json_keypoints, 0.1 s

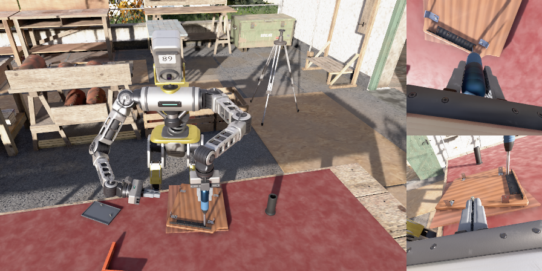R 445 -39 80, -3 98 -20, 100 3 0, 2. L 567 175 183, -1 1 -100, -6 100 1, 32. Base. Camera 1407 168 1005, -85 0 -53, 0 100 0
{"right": {"points": [448.1, -156.1, 103.5, 434.2, -38.8, 79.9, 455.8, -38.2, 79.8]}, "left": {"points": [568.5, 173.8, 303.2, 566.0, 200.9, 183.4, 568.9, 148.6, 183.0]}, "base": [0.0, 0.0, 0.000]}

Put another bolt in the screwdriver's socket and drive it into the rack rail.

{"right": {"points": [447.9, -156.2, 103.5, 434.9, -38.8, 79.9, 454.9, -38.3, 79.8]}, "left": {"points": [568.6, 174.8, 308.2, 566.3, 196.9, 188.4, 568.9, 154.6, 188.0]}}
